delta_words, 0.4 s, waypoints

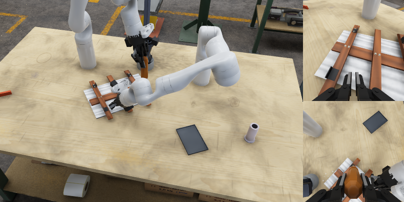R -32 757 1001, 24 97 -9, -36 1 -93, 30. L -168 954 934, -45 72 53, 73 -4 68, 8. Camera 1014, 0 71 70, 100 0 0

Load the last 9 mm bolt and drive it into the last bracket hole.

R down 4 close 30 L right 0 open 1
